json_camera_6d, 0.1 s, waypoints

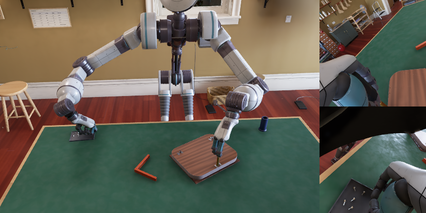R -445 174 1630, -15 78 60, 98 6 17, 0, tips 25 48 133, 28 69 135, 9 56 79. L 289 210 1302, 0 85 53, 46 -47 75, 23, tips 21 -36 153, 33 -79 154, 9 -80 154. Base. Camera 1795, -3 -85 -53
{"right": {"position": [-0.445, 0.174, 1.630], "rotation": [-0.093, -0.617, 0.781, 0.984, 0.064, 0.168], "gripper": 0.000, "thumb": [0.025, 0.048, 0.133], "index": [0.028, 0.069, 0.135], "middle": [0.009, 0.056, 0.079]}, "left": {"position": [0.289, 0.210, 1.302], "rotation": [-0.886, -0.245, 0.393, 0.464, -0.474, 0.749], "gripper": 0.023, "thumb": [0.021, -0.036, 0.153], "index": [0.033, -0.079, 0.154], "middle": [0.009, -0.080, 0.154]}, "base": [0.000, 0.000, 0.000]}

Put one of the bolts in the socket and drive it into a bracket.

{"right": {"position": [-0.428, 0.176, 1.622], "rotation": [0.147, -0.593, 0.791, 0.971, 0.239, -0.001], "gripper": 0.000, "thumb": [0.025, 0.051, 0.132], "index": [0.029, 0.065, 0.132], "middle": [0.009, 0.056, 0.078]}, "left": {"position": [0.290, 0.210, 1.303], "rotation": [-0.886, -0.245, 0.394, 0.464, -0.468, 0.752], "gripper": 0.008, "thumb": [0.023, -0.063, 0.144], "index": [0.032, -0.067, 0.150], "middle": [0.008, -0.066, 0.149]}, "base": [0.000, 0.000, 0.000]}
